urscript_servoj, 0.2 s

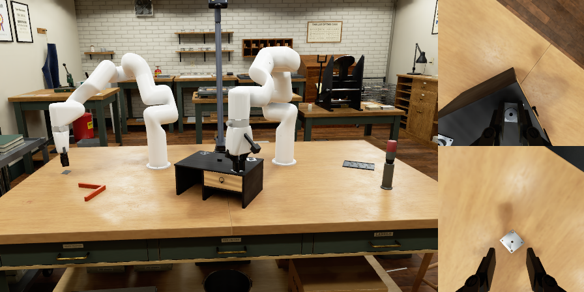R joints 32 -29 -114 130 -39 44 8, 122 -780 67, 2 -1 -100, -89 -46 -1, 48. L joints 36 21 -5 100 2 58 63, 548 40 166, 1 0 -100, 56 -83 0, 19. Camera 1756 -84 585, -96 4 -27, 5 100 -1
servoj([0.5588, -0.5087, -1.9855, 2.2683, -0.6757, 0.7647, 0.1336]) # right
rq_move(119) # right
servoj([0.6214, 0.3743, -0.0940, 1.7389, 0.0293, 1.0210, 1.1073]) # left
rq_move(200) # left

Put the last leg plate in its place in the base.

servoj([0.4625, -0.5599, -1.9400, 2.3054, -0.7069, 0.7038, -0.0442]) # right
servoj([0.6213, 0.3768, -0.0936, 1.7437, 0.0321, 1.0156, 1.1098]) # left
rq_move(255) # left
